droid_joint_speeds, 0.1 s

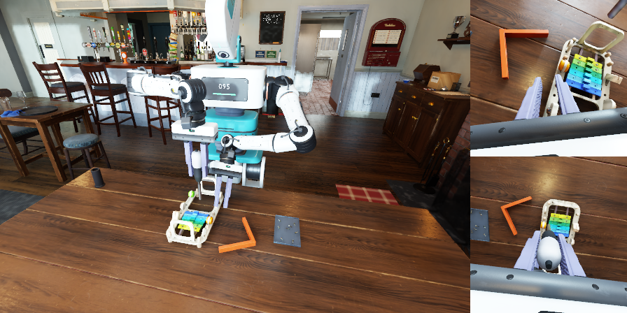R joints 100 6 -93 69 100 -92 63, 510 2 273, 0 0 -100, -1 -100 0, 34. L joints 66 21 -109 120 20 -91 -41, 411 47 72, 62 0 -79, 38 -88 30, 28. Torso joints 407. Base. Camera 1101 245 644, -88 -18 -45, -20 98 1

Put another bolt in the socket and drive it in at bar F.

[0.06, -0.06, 0.06, -0.09, 0.04, -0.09, -0.01, 0.81, -0.44, 0.75, 0.46, 0.29, -0.23, 0.17, 1.18, 0.85, -0.001, 0.000, 0.000, 0.00]
